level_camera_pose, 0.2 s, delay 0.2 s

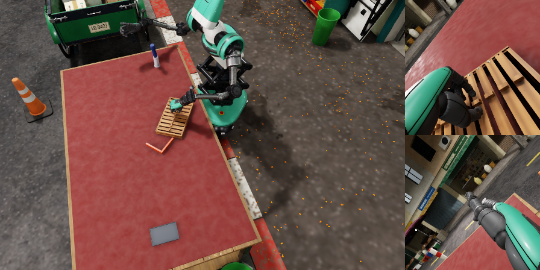R -570 1293 1788, -12 -4 -99, -99 -3 13, 0, tips 64 96 80, 23 80 105, 5 84 111, -13 78 105, -32 68 91. L -207 1532 1253, -7 100 2, 97 7 -23, 11, tips 15 -28 124, 15 -65 126, 6 -43 75, -10 -40 66, -21 -39 60. Base. Camera 1579, -1 83 56, 100 2 0
R358823697488496401401497513000t500500500i500500500m500500500r500500500l500500500 L448883563493600502597507477011t500500500i500500500m500500500r500500500l500500500 B500500500

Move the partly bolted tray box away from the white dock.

Ri499499500 L448884563493600502597507477009t500498500i500502500
